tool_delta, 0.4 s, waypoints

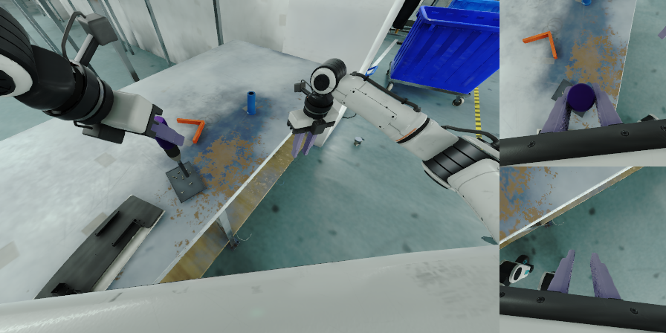R 177 444 387, 0 100 0, 96 0 28, 30. L -186 274 281, 14 86 48, 96 0 -28, 37. Base. Head -6 54. Camera 524, 0 81 59, 100 0 0

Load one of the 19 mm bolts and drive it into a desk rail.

R501499500500500500500 L499499499500500500464 B500500647
